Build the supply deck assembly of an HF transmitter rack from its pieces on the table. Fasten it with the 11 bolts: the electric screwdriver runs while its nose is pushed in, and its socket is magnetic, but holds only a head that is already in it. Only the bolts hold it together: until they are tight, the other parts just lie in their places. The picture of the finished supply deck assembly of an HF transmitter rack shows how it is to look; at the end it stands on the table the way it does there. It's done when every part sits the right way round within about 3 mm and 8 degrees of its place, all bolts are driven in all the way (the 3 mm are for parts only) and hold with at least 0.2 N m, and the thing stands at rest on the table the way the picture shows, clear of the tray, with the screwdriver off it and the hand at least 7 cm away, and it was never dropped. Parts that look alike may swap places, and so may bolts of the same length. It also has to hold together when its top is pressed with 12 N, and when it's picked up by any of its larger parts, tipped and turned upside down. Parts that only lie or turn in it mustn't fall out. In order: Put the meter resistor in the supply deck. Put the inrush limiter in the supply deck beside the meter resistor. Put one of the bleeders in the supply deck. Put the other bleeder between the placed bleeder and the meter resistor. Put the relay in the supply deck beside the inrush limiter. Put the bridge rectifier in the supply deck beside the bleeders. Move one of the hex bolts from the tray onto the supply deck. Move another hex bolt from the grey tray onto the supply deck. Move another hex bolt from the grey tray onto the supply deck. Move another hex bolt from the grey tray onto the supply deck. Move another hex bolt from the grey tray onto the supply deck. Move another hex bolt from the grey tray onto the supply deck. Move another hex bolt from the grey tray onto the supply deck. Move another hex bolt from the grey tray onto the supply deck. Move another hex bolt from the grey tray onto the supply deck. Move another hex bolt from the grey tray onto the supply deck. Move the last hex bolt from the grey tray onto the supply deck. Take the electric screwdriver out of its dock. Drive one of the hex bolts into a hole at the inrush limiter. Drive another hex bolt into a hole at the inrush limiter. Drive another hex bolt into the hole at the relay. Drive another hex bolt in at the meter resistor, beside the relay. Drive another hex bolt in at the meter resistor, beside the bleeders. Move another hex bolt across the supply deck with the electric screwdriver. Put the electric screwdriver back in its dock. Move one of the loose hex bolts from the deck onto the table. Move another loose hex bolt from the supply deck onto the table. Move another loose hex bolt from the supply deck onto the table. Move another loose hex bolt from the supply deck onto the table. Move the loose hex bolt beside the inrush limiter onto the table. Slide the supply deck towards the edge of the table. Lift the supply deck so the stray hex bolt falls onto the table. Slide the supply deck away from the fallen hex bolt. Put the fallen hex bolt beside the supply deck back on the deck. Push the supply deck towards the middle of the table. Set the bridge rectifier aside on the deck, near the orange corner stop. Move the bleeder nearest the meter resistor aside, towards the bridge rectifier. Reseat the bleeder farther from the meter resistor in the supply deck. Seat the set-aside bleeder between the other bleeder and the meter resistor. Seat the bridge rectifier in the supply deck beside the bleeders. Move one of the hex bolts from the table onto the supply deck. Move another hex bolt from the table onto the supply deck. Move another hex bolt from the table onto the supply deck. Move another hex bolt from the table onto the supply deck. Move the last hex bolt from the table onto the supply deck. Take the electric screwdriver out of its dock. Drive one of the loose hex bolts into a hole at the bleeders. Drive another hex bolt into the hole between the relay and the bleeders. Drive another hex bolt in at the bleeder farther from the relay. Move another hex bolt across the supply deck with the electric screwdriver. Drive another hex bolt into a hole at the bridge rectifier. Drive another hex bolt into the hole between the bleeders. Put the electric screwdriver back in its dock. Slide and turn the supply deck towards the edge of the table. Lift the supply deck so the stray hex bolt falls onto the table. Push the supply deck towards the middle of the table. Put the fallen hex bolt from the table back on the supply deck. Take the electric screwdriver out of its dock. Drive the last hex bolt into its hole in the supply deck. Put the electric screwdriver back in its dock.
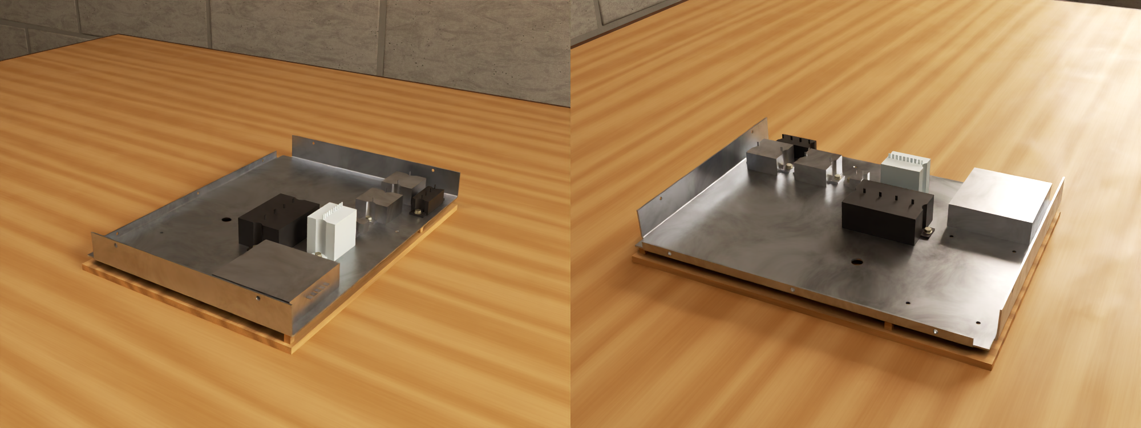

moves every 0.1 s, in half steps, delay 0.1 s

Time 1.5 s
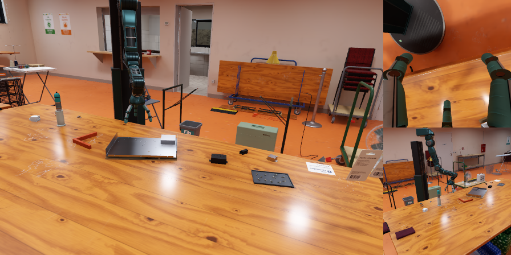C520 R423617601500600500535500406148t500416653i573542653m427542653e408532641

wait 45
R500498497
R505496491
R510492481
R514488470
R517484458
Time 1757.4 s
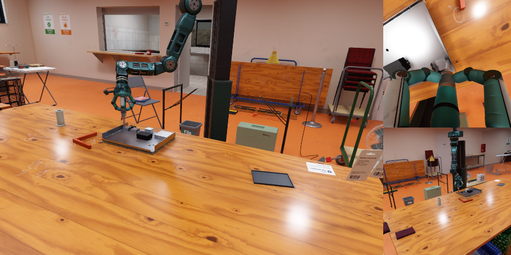C520 R413597565501600499479501598024t500479634i518510634m483510633e468534608

R500504500m517498490
R500500500m517498490
R500498500m517498490
Ri482490487m517498490
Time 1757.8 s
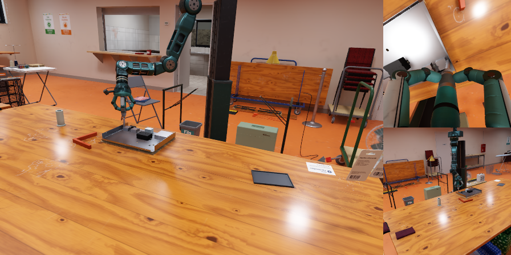C520 R413596565501600499479502598024t500479634i518510634m483510633e468534608

Ri482490487m517498490
R502500499m517498490
Rm517498490
Ri482490487m517498490
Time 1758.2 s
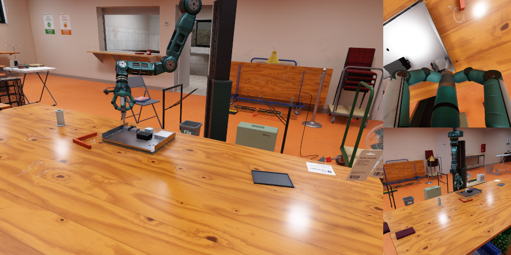C520 R413596565501600499479502598024t500479635i518510634m483510634e469534608

Ri482490487m517498490
Ri482490487m517498490
Ri482490487m517498490
R500504500500500500500i482490487m517498490
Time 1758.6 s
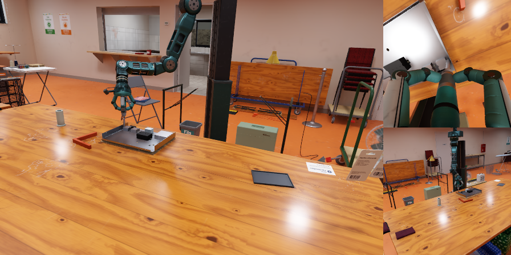C520 R413596565501600499479502598024t500479635i518510634m483510634e469534608

R502506499i482490487m517498490
R502508499501500502500i482490487m517498490
R499510498m517498490
R498510501501500502500i482490487m517498490
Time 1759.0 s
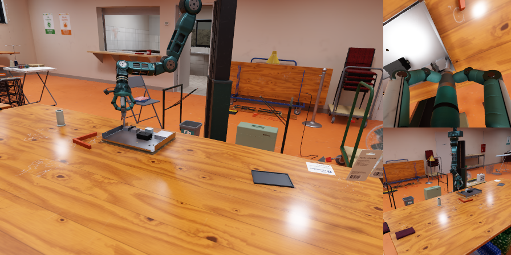C520 R413597565501600499479501598024t500479635i518510634m483510633e469534608

R498510501i482490487m517498490
Rm517498490
R498510501501500502500m517498490
Rm517498490
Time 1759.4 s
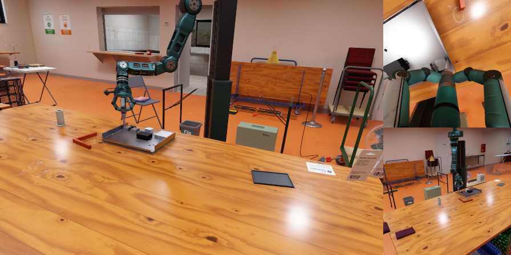C520 R413597565500600500479500598024t500479634i518510634m483510633e469534608

R498510501m517498490
R498510501501502502500m517498490
R498510501m517498490
R498510501501500502500m517498490
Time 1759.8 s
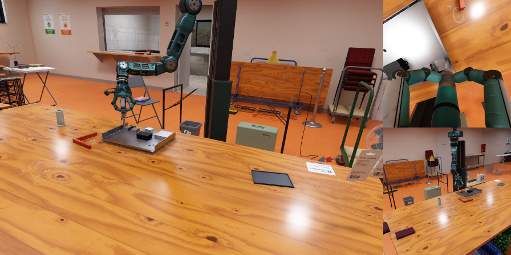C520 R413598565499600500479500598024t500479634i518510634m483510633e469534608

Rm517498490
Rm517498490
Rm518497489
Ri484492488m519496488
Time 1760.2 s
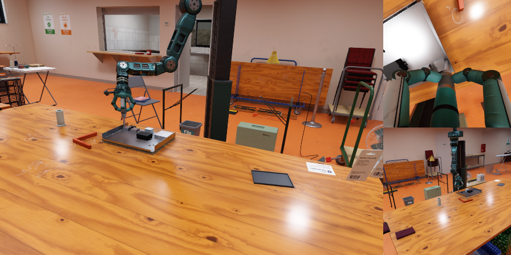C520 R412598565498600500478499598024t500479634i516509633m481511634e469534608

Rm519496488
Ri485492489m519496488
Rm519496488
Ri485492489m519496488
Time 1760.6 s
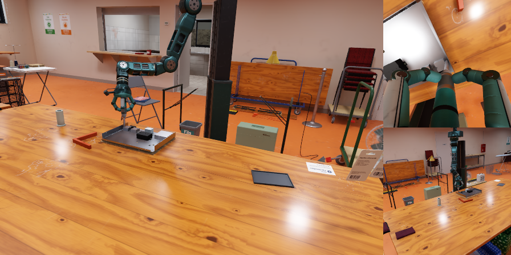C520 R412598565498600501479499598024t500479634i516509633m481511634e469534608

Ri485492489m519496488
R503506500i485492489m519496487
R503500500i485492489m519496487
R503498500i485492489m519496487
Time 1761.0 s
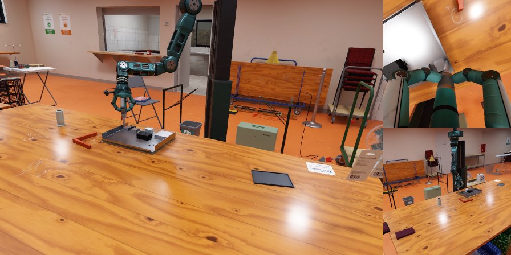C520 R412598565498600501479499598024t500479634i516509633m481511634e469534608

R504498502i485493489m519496487
R504498502i485493489m519495487
Ri485493489m519495486
Ri485493489m519495486
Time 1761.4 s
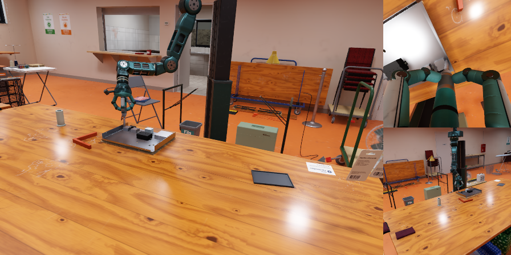C520 R412597565498600501479499598024t500479635i516509633m481511634e470534608

Ri485493489m520495486
Ri485493490m520495486
Ri486493490m520495486
Ri486493490m520495486
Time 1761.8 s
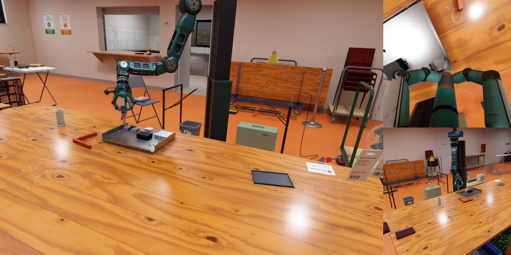C520 R412597565498600501479499598024t500479635i516509634m481511634e470534608

Ri486493490m520495486
Ri486493490m520495486
Ri486493490m520495486
Ri486493490m520495485
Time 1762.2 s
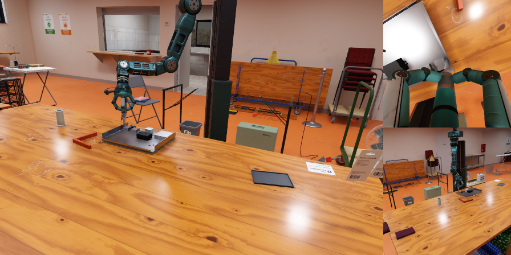C520 R412597565498600501479499598024t500479635i516509634m481511634e470534608

Ri486494490m520495485
Ri486494490m520495485
Ri486494491m520494485
Ri486494491m520494485
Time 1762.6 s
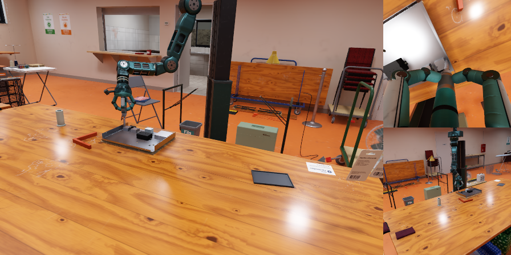C520 R412597565498600501479499598024t500479635i516509634m481511634e470534608

Ri486494491m520494485
Ri486494491m520494485
Ri486494491m520494485
Ri486494491m520494485
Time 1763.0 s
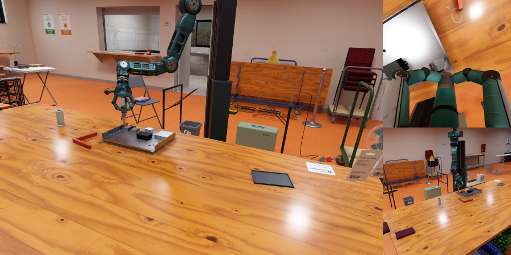C520 R412597565498600501479499598024t500479635i516509634m481511634e470534608

Ri486494491m520494485
Ri486494492m520494485
Ri486494492m520494485
Ri487495491m520494484
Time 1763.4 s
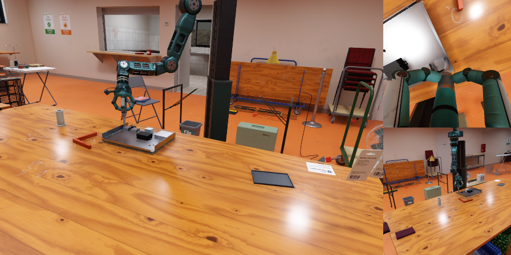C520 R412597565498600501479499598024t500479635i516509634m481511634e470534608

Ri487495491m520494484
Ri487495492m520494484
Ri487495492m520494484
Ri487495492m520494484
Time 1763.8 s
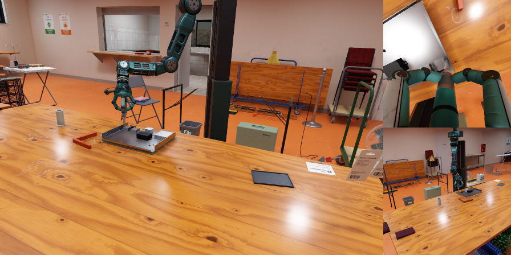C520 R412597565498600501479499598024t500479635i516509634m481511634e470534608

Ri487495492m520493484
Ri487495492m520493484
Ri487495492m520493484
Ri487495493m520493484
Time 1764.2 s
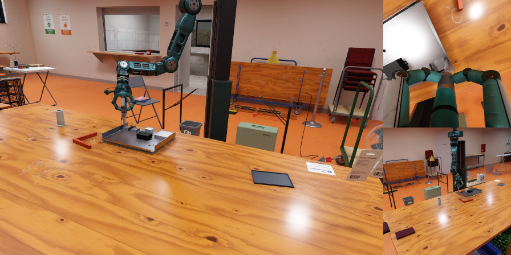C520 R412597565498600501479499598024t500479635i516509634m481511634e470534608

Ri487495493m520493484
Ri487495492m520493483
Ri487495492m520493483
Ri487496492m520493483
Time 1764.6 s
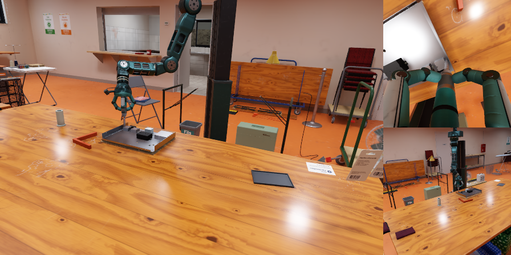C520 R412597565498600501479499598024t500479635i516509634m481511634e470534608

Ri487496493m520493483
Ri487496493m520493483
R501498502i487496493m520493483
R500492500i487496493m520493483
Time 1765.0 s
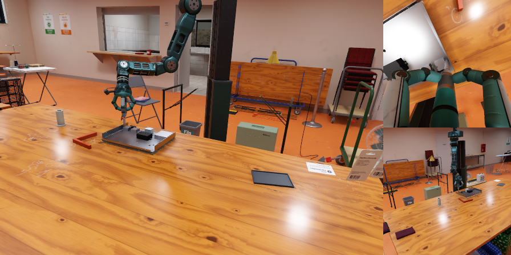C520 R412597565498600501479499598024t500479635i516509634m481511634e470534608

R500484500i487496493m520493483
R500472497i487496493m520493483
R501464494499500496500i487496493m520492483
R510462484498500494500i487496493m520492483
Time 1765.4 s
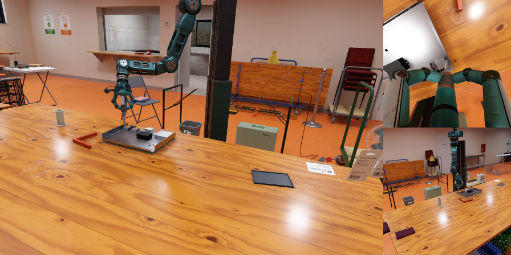C520 R413594565499600501479499598024t500479635i516509634m481511634e470534608

R522464474498500494500t500511492i487496493m520492483
R539474457499500496500i487496493m520492483
R554486442i487496493m520492483
R567492431500500497500i487496493m520492482
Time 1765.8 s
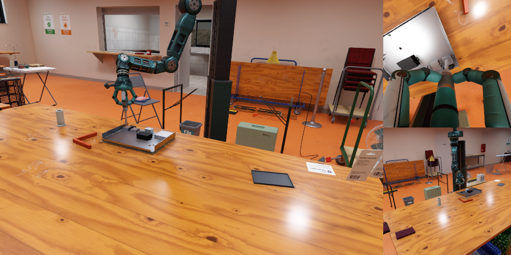C520 R417587560502600500479501598024t500479635i516509634m481511634e471534607

R571496428i487497493m520492482
R569498424i487497493m520492482
R568502420i488497493m520492482
R566502419i488497493m520492482
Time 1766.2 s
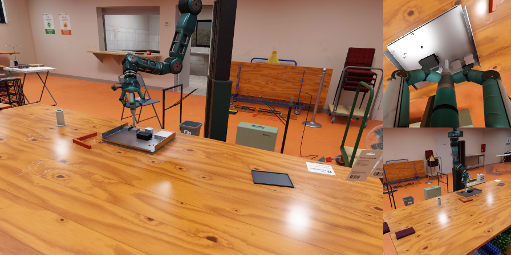C520 R431587544503600500479500598024t500479635i516509634m481511634e476535603

R567502424i488497493m520492482
R568502425i488497493m520492482
R568500428i488497493m520492482
R558498436i488497493m520492482
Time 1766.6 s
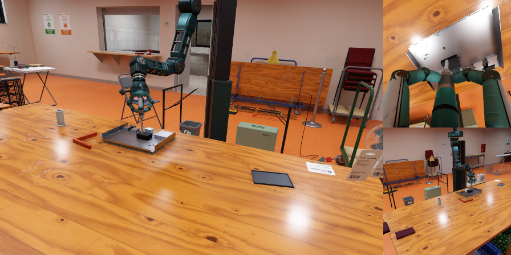C520 R445588528503600500479500598024t500479635i516509634m481511634e480535597

R551496445i488497493m520492482
R536496459i488497493m520491482
R524498472i488497493m520491482
R511500488i488497493m520491482
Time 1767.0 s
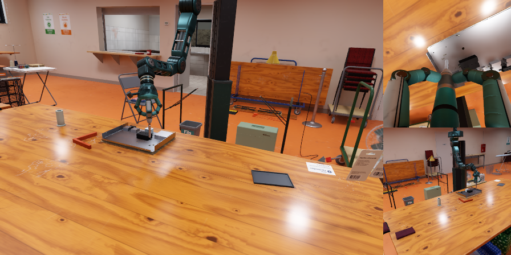C520 R456587516503600500479500598024t500479635i516509634m481511634e481533591

Ri488497493m520491482
R500498500i488497494m520491482
Ri488497494m520491482
Ri488497494m520491482
Ri488498494m520491482
Ri488498494m520491482
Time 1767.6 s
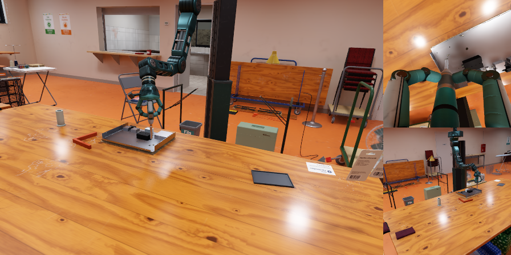C520 R458588514503600500479501598024t500479635i516509634m481511634e482533590

Ri488498494m520491482
Ri488498494m520491482
Ri488498494m520491482
Ri488498494m520491482
Ri488498494m520490482
Ri488498494m520490482
Ri488498494m520490481
Ri488498494m520490481
Ri488498494m520490481
Ri488498494m520490481
Ri488498494m520490481
R500500500i488498494m520490481
R497506500t500511493i488498494m520490481
R496514498i488498495m520490481
R493526498i488498495m520490481
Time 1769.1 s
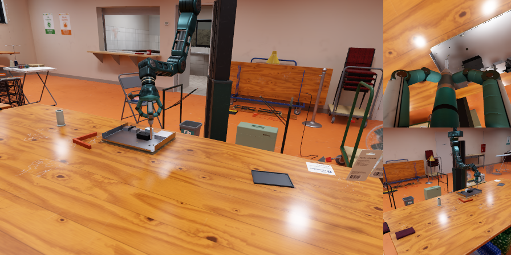C520 R457589514503600500479501598024t500479635i516509634m481511634e482533590

R492530496i488498495
R492526496498500501500i488498495m520489481
R495516497i488498495m520489481
Ri488498495m520489481
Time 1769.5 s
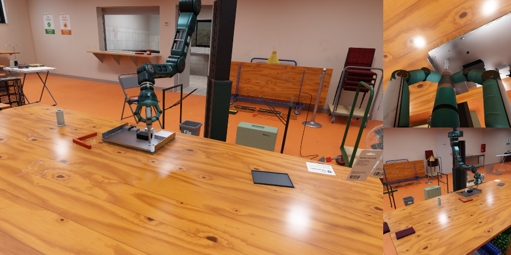C520 R456595513503600500479501598024t500479635i516509634m482511634e481532589

Ri488498494
Ri489498494
Ri489498494m520489480
Ri489499495
Ri489499495
Ri489499495
R501502502i489499495
R501504502i489499495
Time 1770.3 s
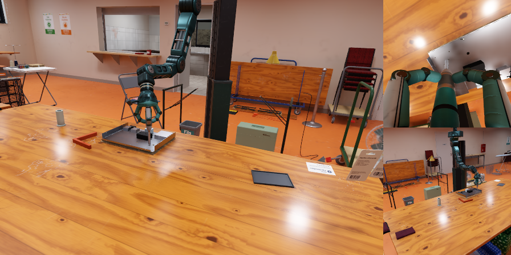C520 R456595513503600499479501598024t500479635i516509634m482511634e481532589

R501504502i489499495
R501502502i489499495
Ri489499495
Ri489499495
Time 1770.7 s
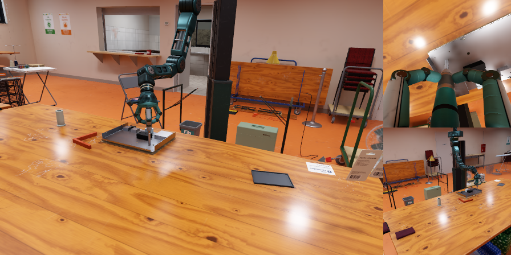C520 R456596513503600499479501598024t500479635i516509634m482511634e481532589

Ri489499495
Ri489499495
Ri489499496
Ri489499496
R500500500i489499496
Ri489499495m520488479
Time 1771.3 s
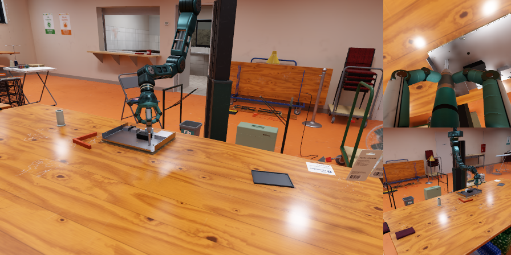C520 R456596513503600499479501598024t500479635i516509634m482511634e481532589

R500502500i489499495m520488479
Ri489499495m520488479
Ri490499496m520488480
Ri490499496m520488480
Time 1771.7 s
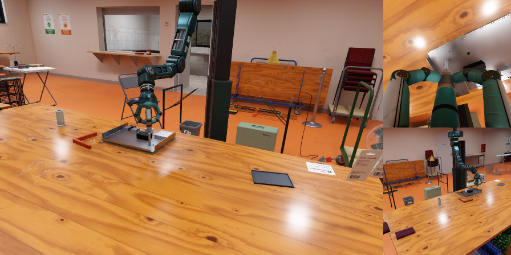C520 R456596513503600499479501598024t500479635i516509634m481511634e481532589

Ri490499496m520488480
Ri490500496m520488480
Ri490500496m520488480
R498500501i490500496m520488479
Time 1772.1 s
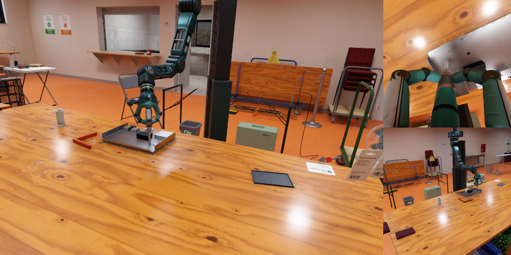C520 R456596513503600499479501598024t500479635i516509634m482511634e481532589

R495498504500498500500i490500496m520487479
R491498505501494502500i490500496m520487479
R487496506501492502500i490500496m520487479
R482496510501490502500i490500496m520487479
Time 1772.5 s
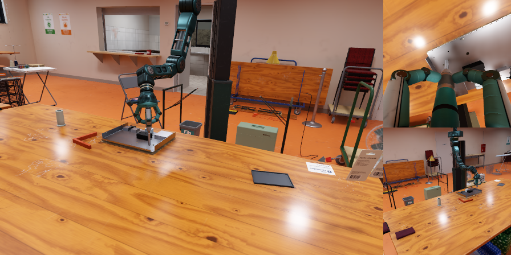C520 R455596514503600500477501597024t500479635i516509634m482511634e480532589

R477496514501488502500i490500496m520487479
R475496513500488500500i490500496m520487479
R473498515500488500500i490500496m520487479
R473498515500490500500i490500496m520487479
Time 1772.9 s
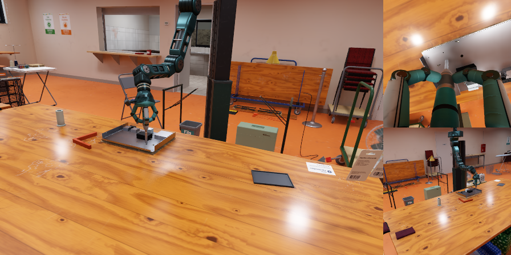C520 R451596516502600501469500595024t500479635i516509634m482511634e478531589

R475498513501492502500i490500496m520487479
R478498511500494500500i490500496m520487479
R482500510500496500500i490500496m520487479
R486500509i491500497m520487479
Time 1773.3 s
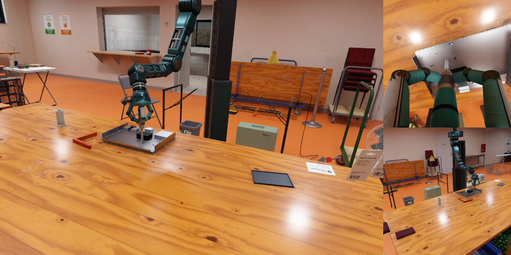C520 R445596519501600501463500593024t500479635i516509634m482511634e475531589

R491498505i491500497m520487479
Ri491500497m520487479
R498498501i491500497m520487479
Ri491500497m520487479
